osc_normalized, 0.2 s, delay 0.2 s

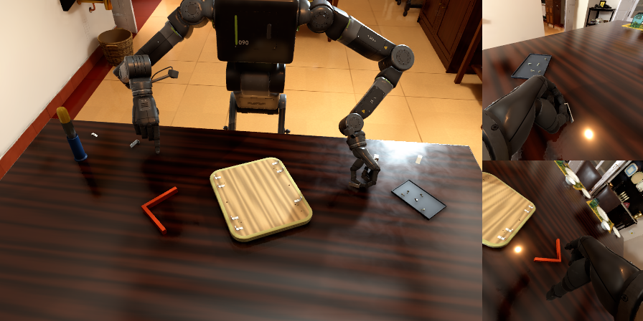R 469 -283 201, 1 -1 -100, 94 33 0, 72, tips 15 -12 123, 15 106 124, 6 43 74, -10 40 66, -22 39 59. L 438 396 5, 57 -25 -78, -44 -90 -2, 0, tips 18 -39 107, 19 -50 108, 7 -45 62, -10 -43 56, -22 -42 51. Base. Camera 1337 80 943, -73 -8 -68, -10 100 -1

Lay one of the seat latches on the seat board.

[0.000, 0.000, 0.000, 0.000, 0.000, 0.000, -0.49, 0.000, 0.000, 0.000, 0.000, 0.000, 0.000, 0.000, 0.000, 0.000, 0.000, 0.000, 0.000, 0.000, 0.000, 0.000, 0.000, 0.000, 0.000, 0.000, 0.000, 0.000, 1.00, 0.003, 0.019, 0.007, 0.000, -0.013, 0.006, 0.000, 0.000, 0.000, 0.000, 0.000, 0.000, 0.000, 0.000, 0.000, 0.000, 0.000, 0.000]
